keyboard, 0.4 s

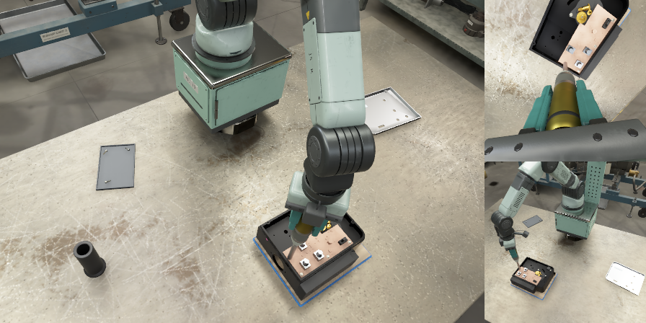R 164 601 315, 0 100 0, 96 0 -27, 33. Camera 829, 6 80 60, 100 -8 0

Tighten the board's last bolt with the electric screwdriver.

> f2 x10
